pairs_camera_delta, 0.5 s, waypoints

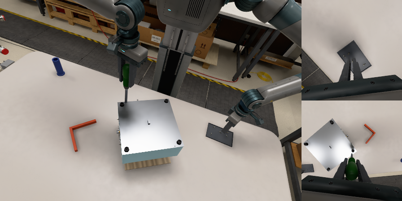R -94 -77 653, -13 62 78, -82 -51 26, 35. L 410 161 917, -11 64 76, -76 44 -49, 9. Base. Camera 805, 13 -62 -77

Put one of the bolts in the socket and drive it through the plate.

R: position x=+0 y=+3 z=+3 rotation rx=+0.3 ry=+0.1 rz=+0.1 grip=-10 | L: position x=+0 y=+0 z=+0 grip=+1 | base forward=+0 left=+0 turn_left=+0.0
